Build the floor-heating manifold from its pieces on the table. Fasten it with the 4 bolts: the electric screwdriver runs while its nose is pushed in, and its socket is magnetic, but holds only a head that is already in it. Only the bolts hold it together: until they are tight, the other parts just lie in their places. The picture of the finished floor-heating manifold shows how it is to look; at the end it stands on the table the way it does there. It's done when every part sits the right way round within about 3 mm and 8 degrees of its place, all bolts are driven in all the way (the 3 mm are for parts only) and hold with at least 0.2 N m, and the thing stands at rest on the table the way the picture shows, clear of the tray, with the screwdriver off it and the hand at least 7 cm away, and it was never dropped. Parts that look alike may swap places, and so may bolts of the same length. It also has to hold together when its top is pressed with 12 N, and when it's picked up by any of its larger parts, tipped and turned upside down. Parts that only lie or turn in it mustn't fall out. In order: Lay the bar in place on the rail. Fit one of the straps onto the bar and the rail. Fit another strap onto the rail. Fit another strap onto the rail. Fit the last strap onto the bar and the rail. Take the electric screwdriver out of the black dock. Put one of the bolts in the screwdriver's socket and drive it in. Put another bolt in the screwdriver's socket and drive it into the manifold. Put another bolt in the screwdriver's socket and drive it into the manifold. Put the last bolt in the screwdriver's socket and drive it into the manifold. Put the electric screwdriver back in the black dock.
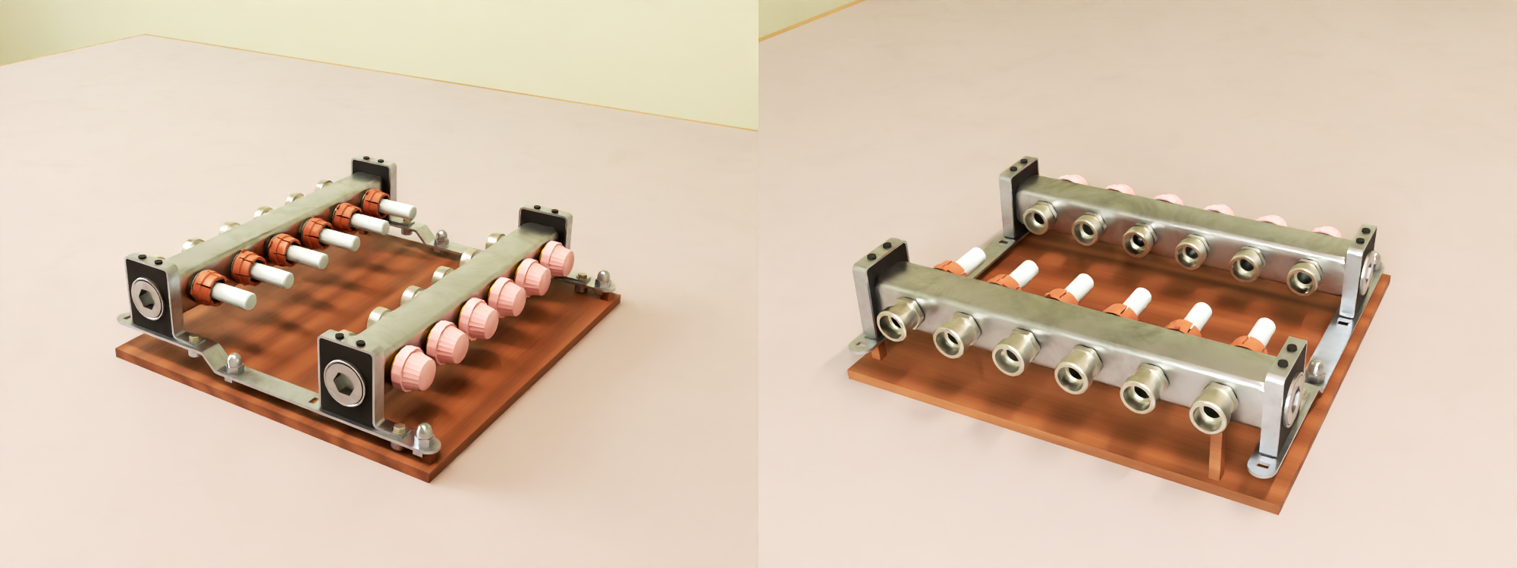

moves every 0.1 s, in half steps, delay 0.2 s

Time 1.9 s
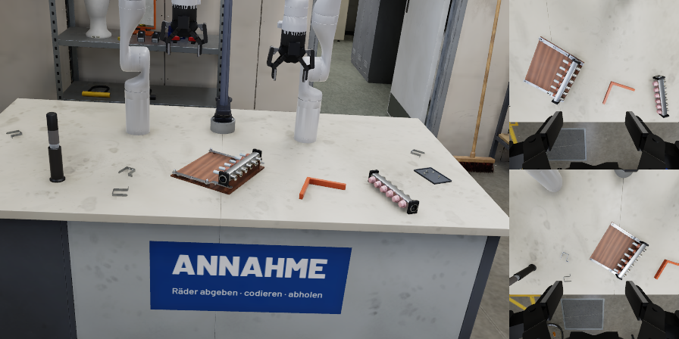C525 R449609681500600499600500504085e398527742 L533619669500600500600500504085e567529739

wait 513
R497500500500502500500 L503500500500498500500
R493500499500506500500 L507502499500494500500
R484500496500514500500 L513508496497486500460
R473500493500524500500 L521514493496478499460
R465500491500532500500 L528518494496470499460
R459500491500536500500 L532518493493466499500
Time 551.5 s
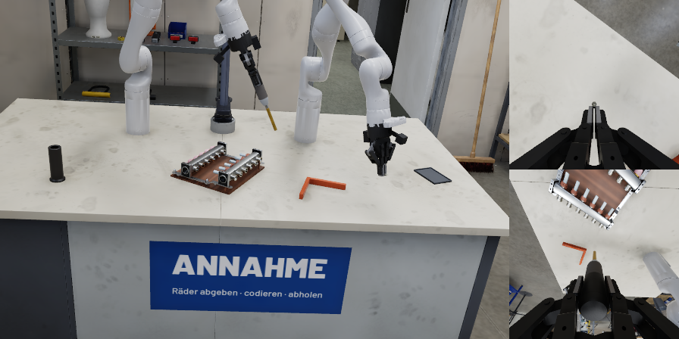C525 R508622671543590501493503600031e426533731 L610680641517596477420500440002e565545701

L459494499493536499500
L459494499493538499500
L456494499493536499500
L458494500492536500500
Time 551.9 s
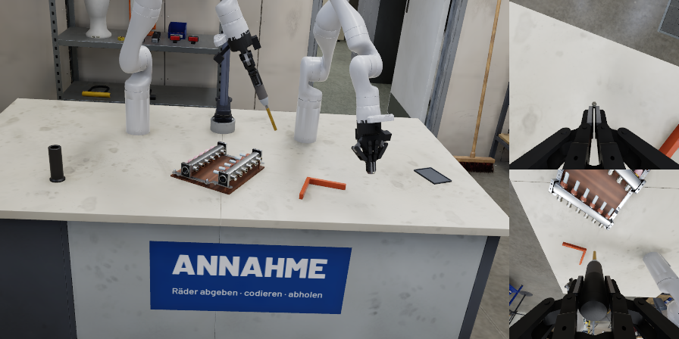C525 R508622671543590501493503600031e426533731 L601678641513594469408500462002e569541708

L459494502492536500500
L459494505492536500500
L456492505493536501500
L458496506493536501500
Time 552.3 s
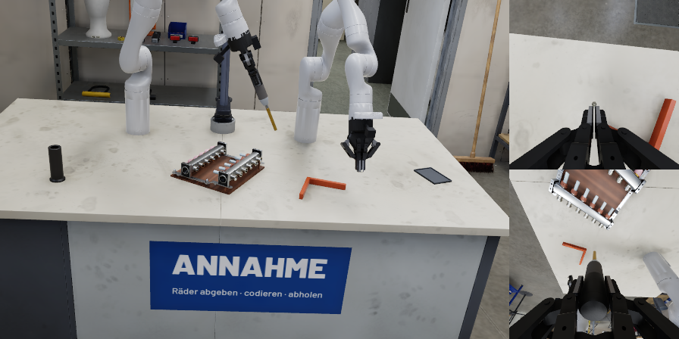C525 R508622671543590501493503600031e425533731 L592678641505592461401500488002e577539714

L458494506492536503500
L456496508492536503500
L458494506493536504500
L455494509493538504500
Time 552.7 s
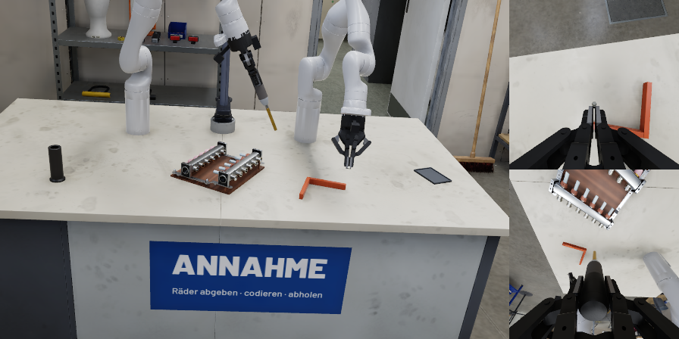C525 R508622671543590501493503600031e425533731 L583676643494590456401501514002e588538719

L456494510493538504500
L453494513493536504500
L455494515494536506500
L454494516494536506500
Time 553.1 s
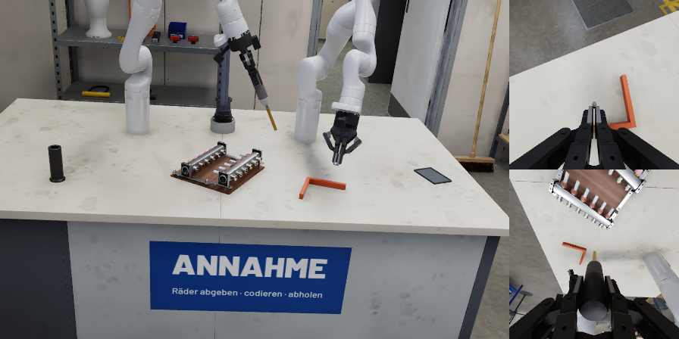C525 R508622671543590501493503600031e426533731 L574674644481587455408501540002e600540724

L455496518494536506500
L454496519494536506500
L455496523496536507500
L455494523496538507500e544528501
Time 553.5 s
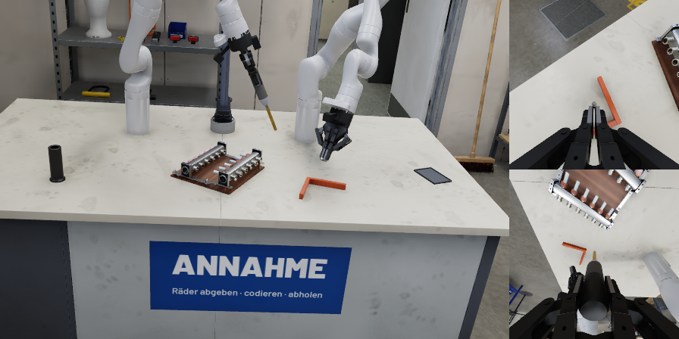C525 R508622671543590501493503600031e426533731 L564673648467584458422501562002e610544726

L455494523496538507500
L455492523494536509500
L456494527496536507500
L455494532497536509500
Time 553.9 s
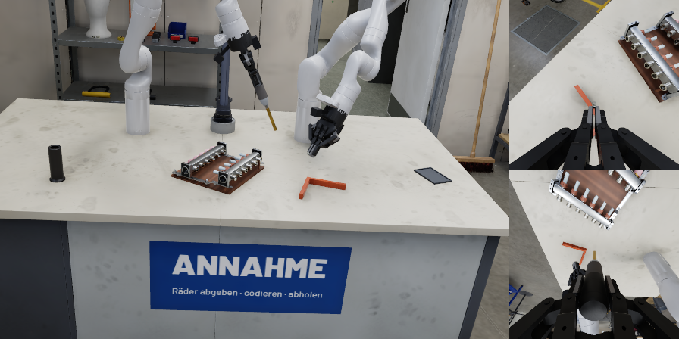C525 R508622671543590501493503600031e426533731 L555672653453581466441500581002e619550727

L455496534497536509500
L457496539499536507500
L454496544499536507500
L452494549499536507500
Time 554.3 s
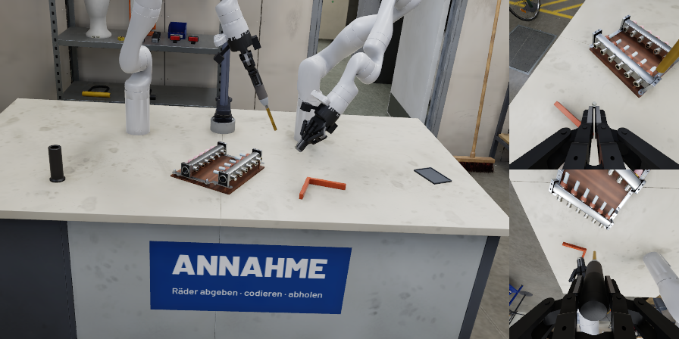C525 R508622671543590501493503600031e426533731 L546670659441578477464500593002e627557725

L457494547499532507500
L468496536500524506500
L480498523501514504500
L490498510
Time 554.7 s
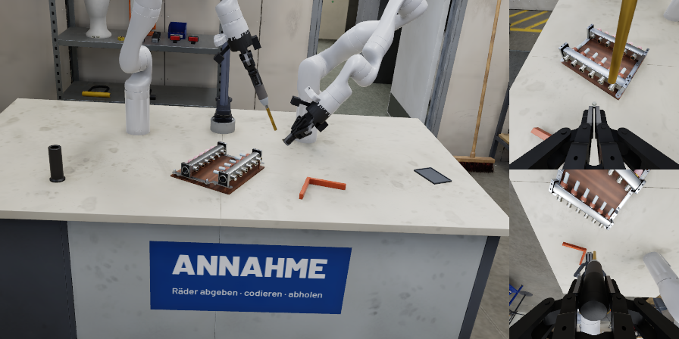C525 R508622671543590501493503600031e426533731 L536669669434574492489501599002e631562721

L496500504500502500500
hold
hold
L501500499500500500500
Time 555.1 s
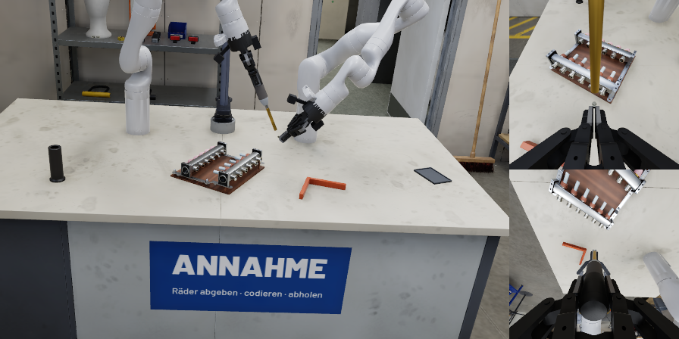C525 R508622671543590501493503600031e426533731 L534669672432573497495500600002e632564720

hold
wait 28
R500502500
R501504501
R504512501
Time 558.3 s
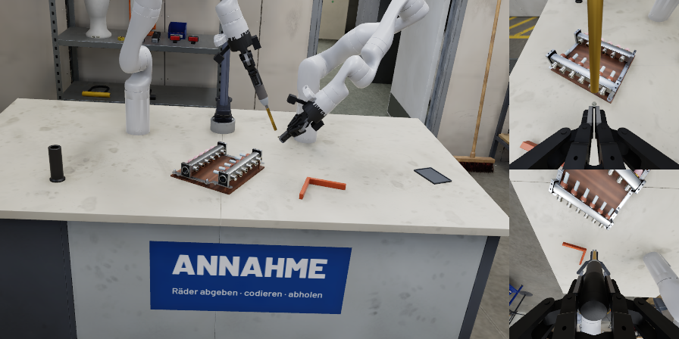C525 R508622671543590501493503600031e426533731 L534669672432573497496500600002e632564719

R508516500
R508518500
R508514500
R506512500 L500498500
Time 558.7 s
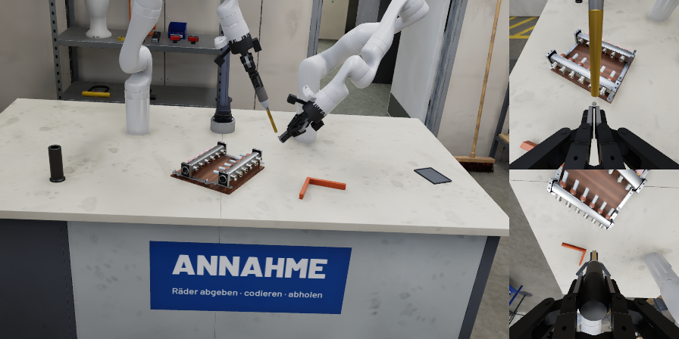C525 R509625671543590501493502600031e427533730 L534669672432573497496500600002e632564719

R503510500
R501504499
R501502499
hold
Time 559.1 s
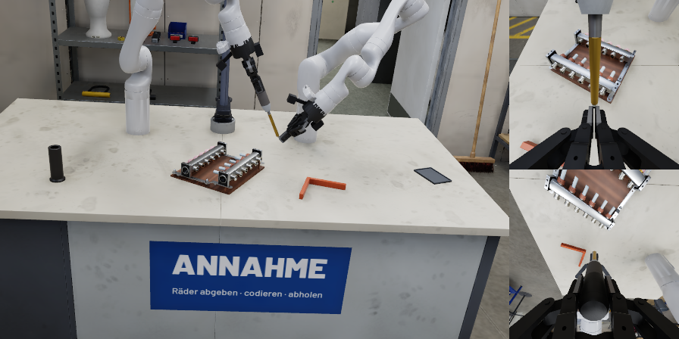C525 R510628671543590501493503600031e428534729 L534669672432574497496500600002e632563720

hold
hold
hold
hold
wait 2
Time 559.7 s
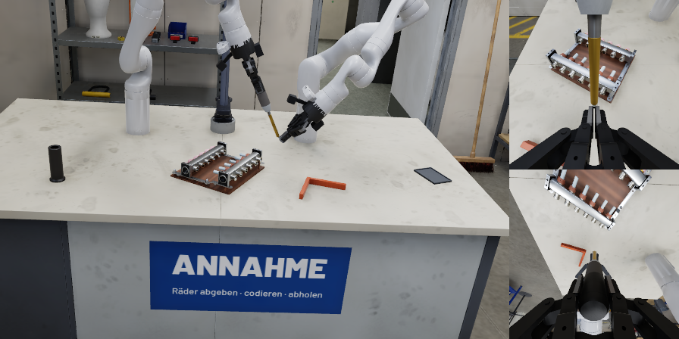C525 R510628671543590501493502600031e428534729 L534669672432574497496500600002e631563720

hold
R499498501
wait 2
R503500500497494500500
R503500500493484499500
R501500501489474500500
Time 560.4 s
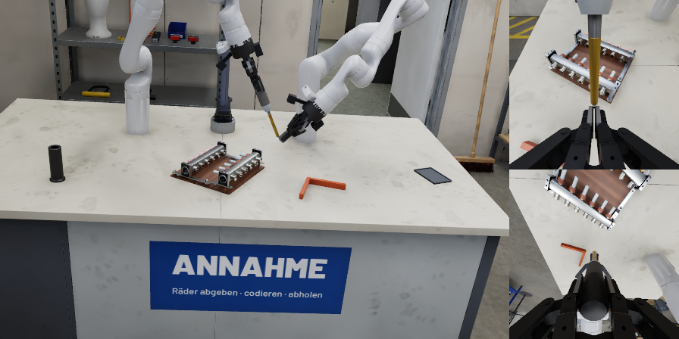C525 R510628671543590501493503600031e428534729 L534669672432574497496500600002e631563720

R501500501487470499500
R501500501484470499500
R501500501484470499500
R501502501486470500500
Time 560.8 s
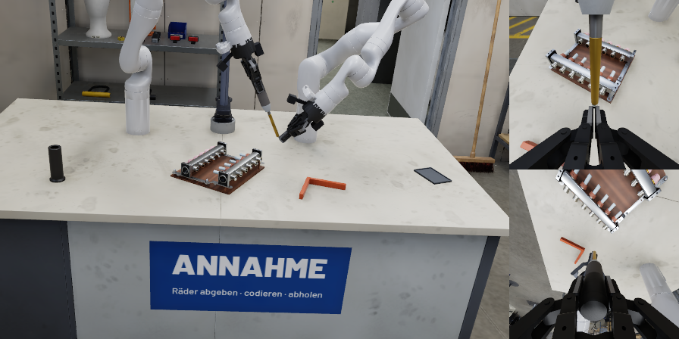C525 R510628671543590501474511596031e427534729 L534669672432574497496500600002e631563720

R501502499487470499500
R501502499487470499500
R501502501486470500500
R501502501489478500500
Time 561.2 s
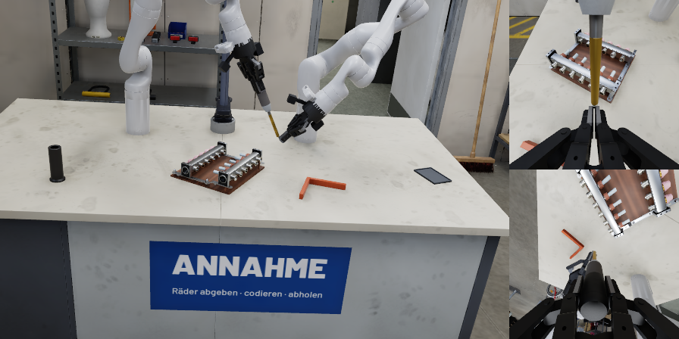C525 R510628671543590501454521586031e426534728 L534669672432574497495500600002e631563720

R500502500499498499500
R501504499506508500500
R503502500504508501500
hold
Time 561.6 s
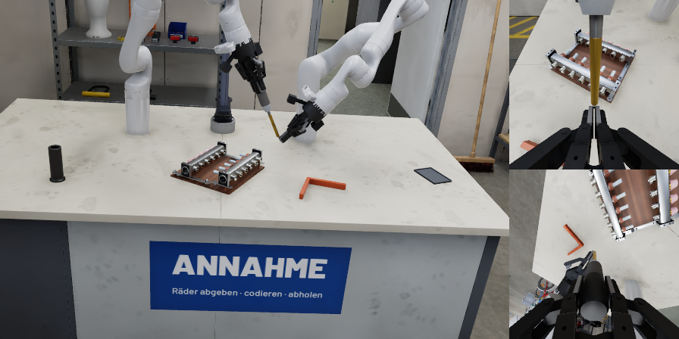C525 R510628671543590501447524581031e426534727 L534669672433574497496500600002e631563719

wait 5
R501502501
R500498500
hold
R501500501
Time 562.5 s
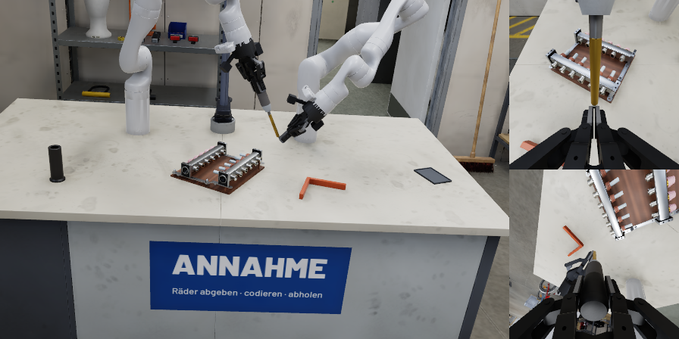C525 R510628671543590501448524582031e426534727 L534669672432574497496500600002e631563719

R501502501497494500500
R501502501492482500500
R501502501487474499500
R503502500487470499500
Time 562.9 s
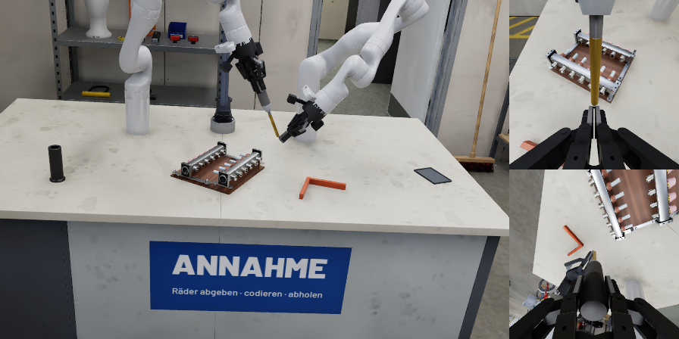C525 R510628671543590501445525580031e426534727 L534669672432574497496500600002e631563720

R503502500487470499500
R503502500487470499500
R501502501484470499500
R501500501484470499500
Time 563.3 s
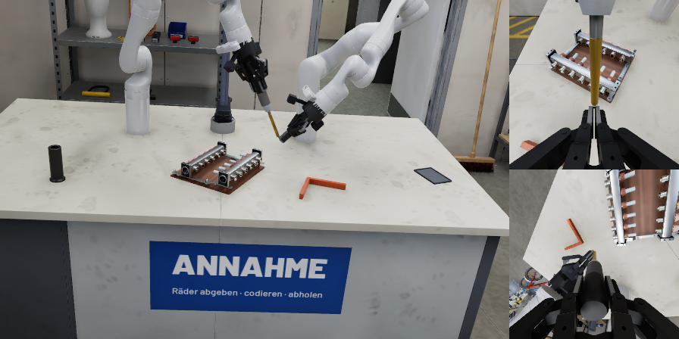C525 R511628671542591501430532563031e425534726 L534669672433574497496500600002e631563720

R503500500487470499500
R501502499487470499500
R503502500490478499500
R503504503499496499500
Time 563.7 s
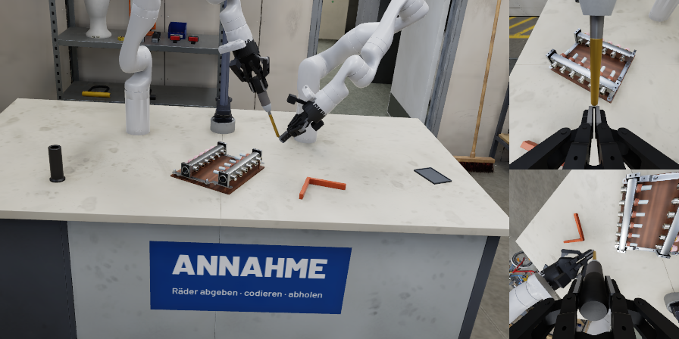C525 R511628671542591501418538543031e424534726 L534669672432574497496500600002e631563720

R504504501504508499500
hold
R501502501
R501502501
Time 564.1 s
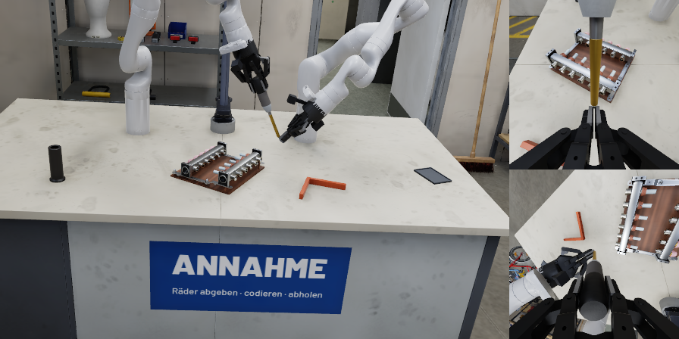C525 R511628671543590501417539540031e424534725 L534669672433574497496500600002e631563720

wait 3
R501502501501502501500
R501500501506512500500
R500500500511522500500
R499498501514528500500
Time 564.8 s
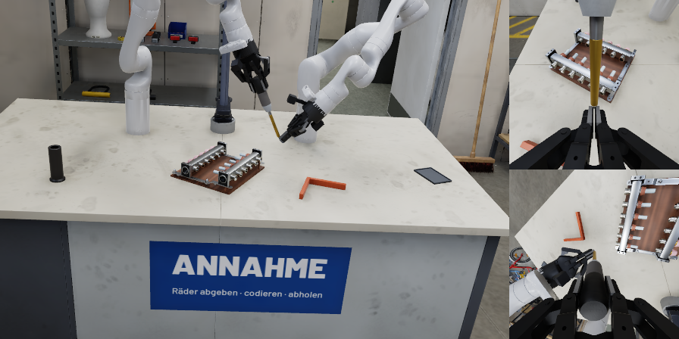C525 R511628671543590501418538543031e424534726 L534669672433574497496500600002e631563719

R501500501514530500500
R501500501514530500500
R499500499514530500500
R500502500508514500500
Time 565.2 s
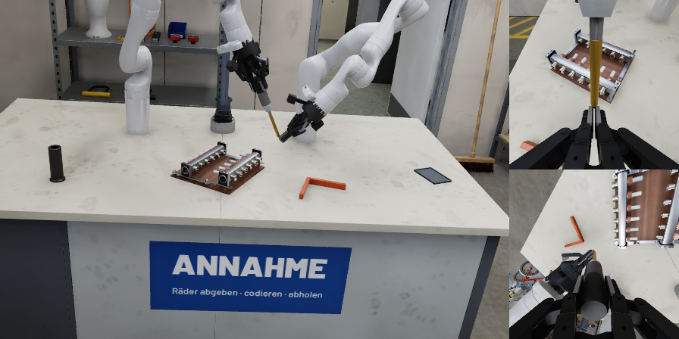C525 R511628671543590500428534560031e424534727 L534669672432574497496500600002e631563719

R501502501500496500500
R501502501497490500500
R500502500
hold
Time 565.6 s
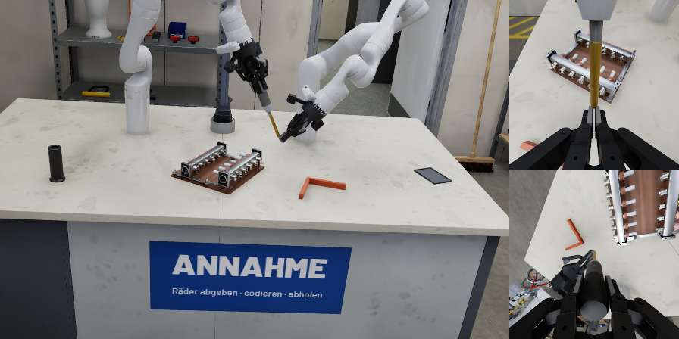C525 R511628671543590501432532566031e425534727 L534669672432574497496500600002e631563720

hold
hold
hold
hold
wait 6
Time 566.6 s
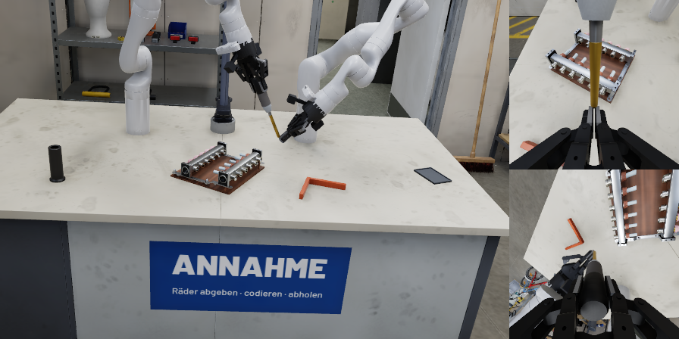C525 R511628671543590501431532565031e425534726 L534669672432574497496500600002e631563719

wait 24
L500498500500500500514
L500500500500500500508
hold
hold
hold
hold
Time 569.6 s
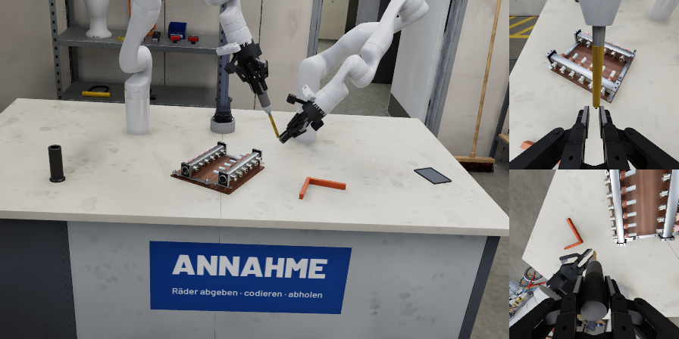C525 R511629671543590502431531565031e425534726 L534669672433574497496500600014e631563719

L501500501
R499494499 L507500501
R494492497 L517500503
R484492487499502504500 L528496502
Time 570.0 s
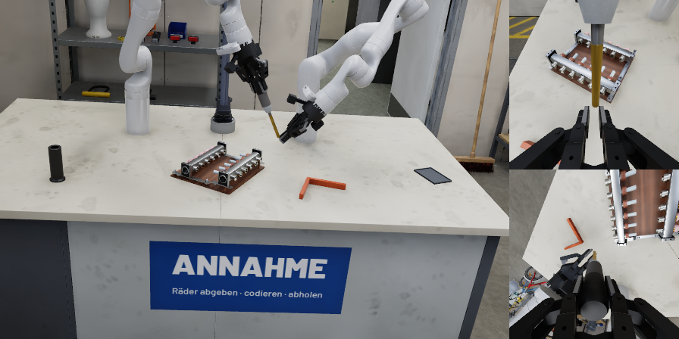C525 R511629671543590502431532565031e425534726 L534669672433574497496500600014e632563720

R470494473499502510500 L535488504500500500536
R458502457500502517500e521510484 L538482501500496494500
R446510441499502521500 L535482501503490489500
R441516434500502523500 L530484501503484483500
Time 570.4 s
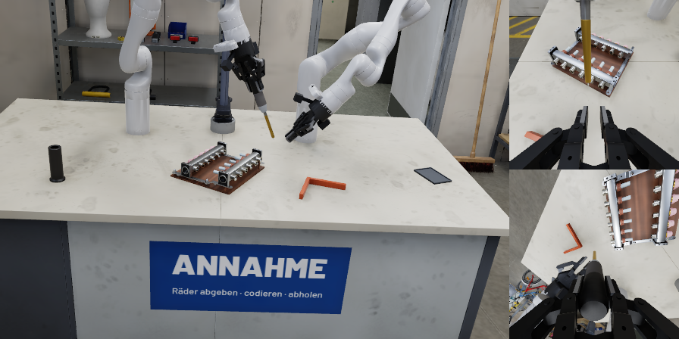C525 R505628666536593500430527566031e427535725 L541667673434575496494500600039e633562726

R437516430500504525500 L528486505504478479500
R436516429499504527500 L528488505504476476500
R437518430499502527500 L528490505505476474500
R441522434500502525500 L528490502505476474500
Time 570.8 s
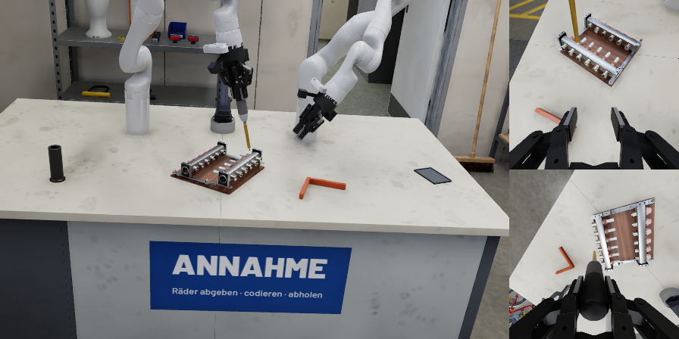C525 R494631654521598500428516567031e431538719 L547664673444582490482500598050e625552733

R446526441500504523500 L527488507508476474500
R461530457499502516500 L530488507510476476500
R478538473500500508500 L528486505510476476500
R491546489499500504500 L528486505512476476500
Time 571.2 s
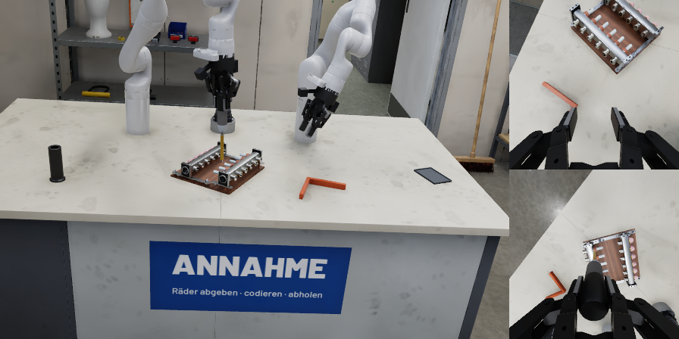C525 R481636641504600500427503569031e438545709 L552662674462591486465500594050e606538740

R496546496 L527486507512478476500
R501534501 L528488505514476477500
R501522501500500500500 L530488504514476477500
R501512501 L528488505515478479500
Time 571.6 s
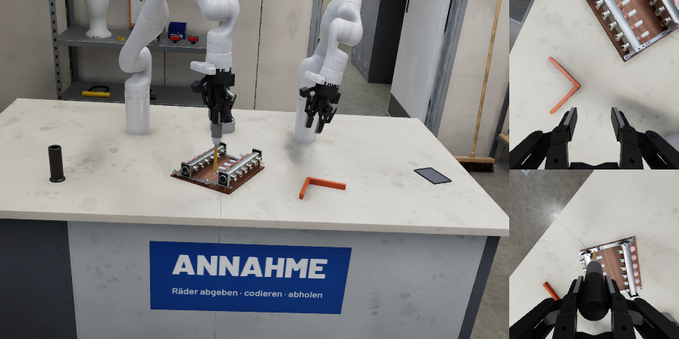C525 R480645639501600500427501569031e440548706 L558659675480597489449499586050e589532743

L526488505514478480500
L520492505511482483500
L513494504508488489500
L507498501
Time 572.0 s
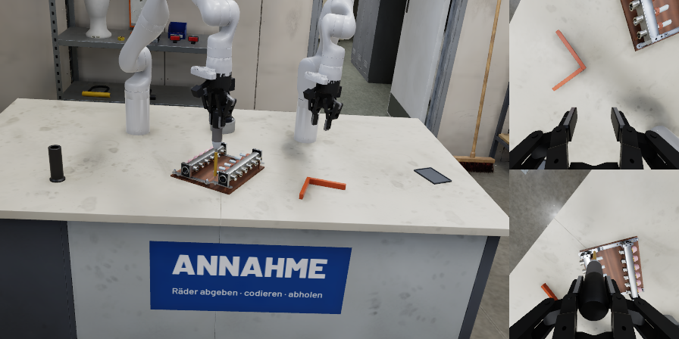C525 R480647639501600500427501569031e441548706 L564656676496600497435500576050e582530741

L504500501
L501500501501500499500
hold
hold
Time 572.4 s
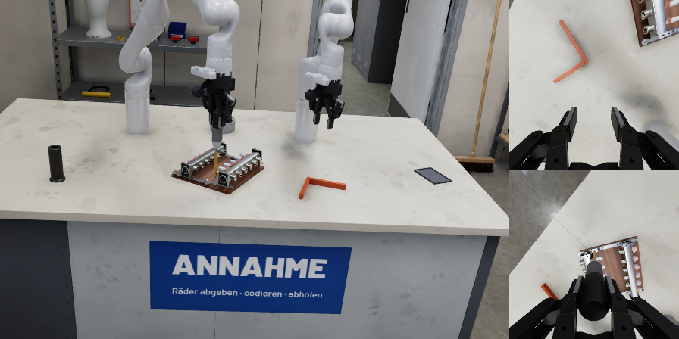C525 R480647639501600500427501569031e441548706 L565656677499600499433500574050e581531739

hold
hold
hold
hold
hold
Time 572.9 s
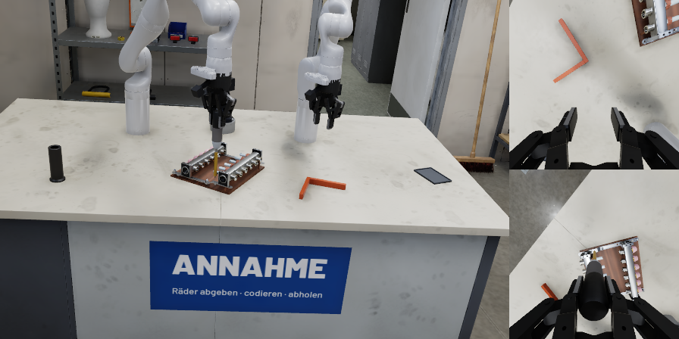C525 R480647639501600500427501569031e441548706 L565656677500600500433500574050e581531739

hold
hold
hold
hold
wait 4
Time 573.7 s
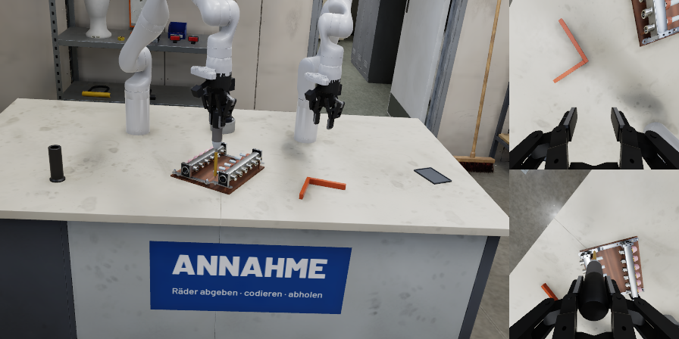C525 R480647639501600500427501569031e441548706 L565656677500600500433500574050e581531739

hold
hold
hold
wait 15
R500500500
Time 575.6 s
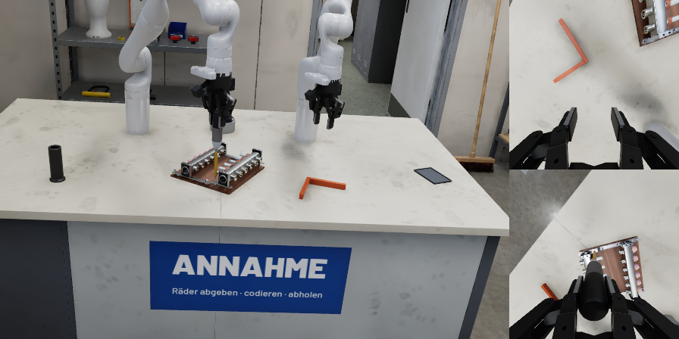C525 R480647639501600500427501569031e441548706 L565656677500600500433500574050e581531739

R500502500
R501506501
R501510501
R501512501
R500510500
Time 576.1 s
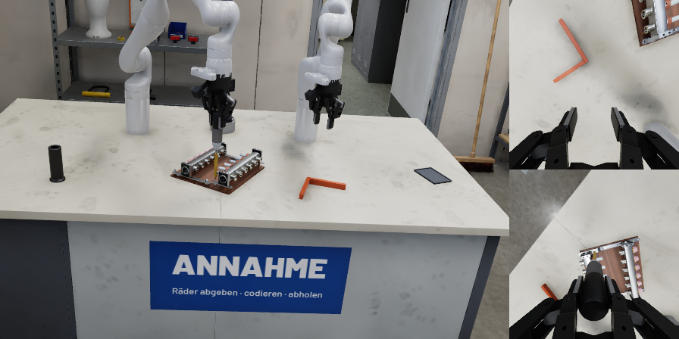C525 R480648639501600500427501569031e441548706 L565656677500600500433500574050e581531739

R500506500
R501504499
R501502499
R500502500
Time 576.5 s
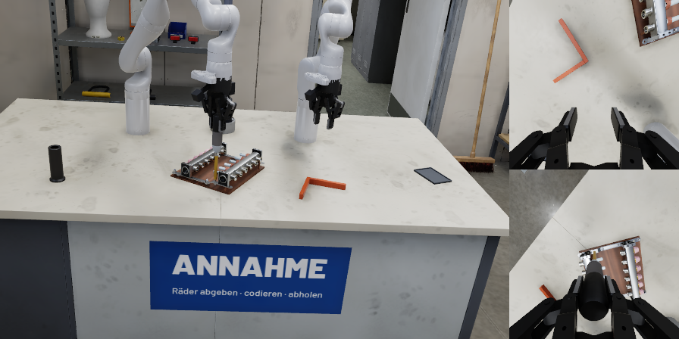C525 R480651639501600500427501569031e441549705 L565656677500600500433500574050e581531739

hold
hold
hold
hold
hold
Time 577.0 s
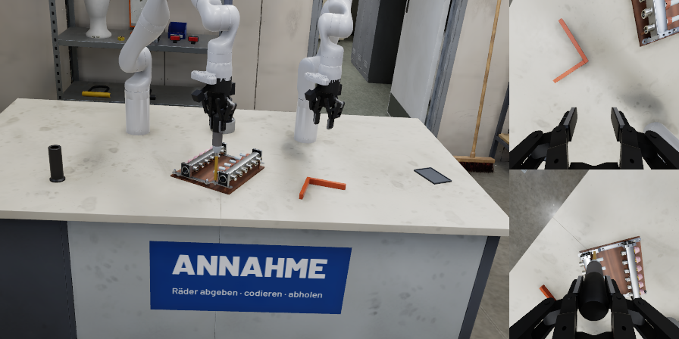C525 R480651639501600500427501569031e441549705 L565656677500600500433500574050e581531739

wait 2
R500500503
R499500504
R500500506
hold
R500496503
R500496503501500501500
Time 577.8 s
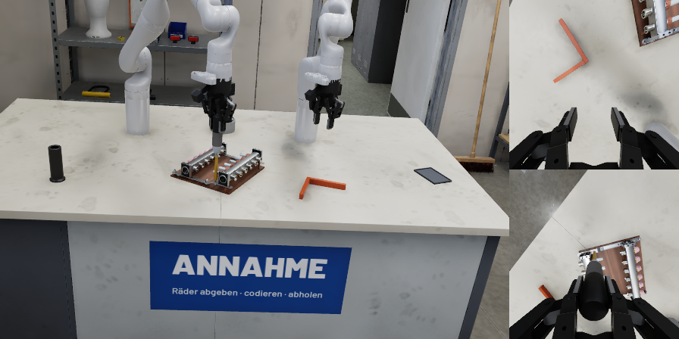C525 R480651640502600500427501569031e441548706 L565656677500600500433500574050e581531739

R499498501
R500500497
R500502494
hold
